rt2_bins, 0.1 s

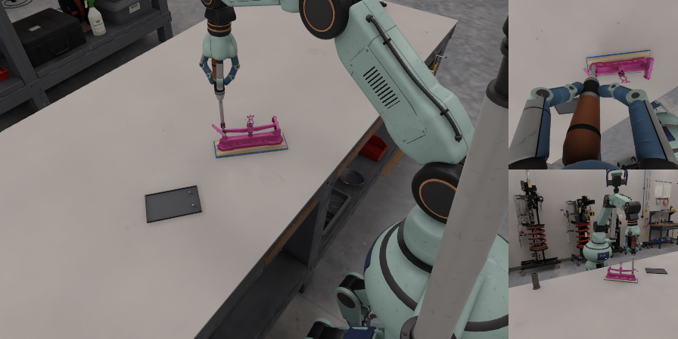R 614 -98 227, 3 5 -100, -98 -17 -3, 22, tips 0 -25 145, 14 8 143, -15 8 144. Base. Camera -19 567 836, 42 -54 -73, -79 -61 -1

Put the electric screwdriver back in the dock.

0 128 128 129 128 128 128 241 128 128 128 128 128 128 128 128 129 128 128 128
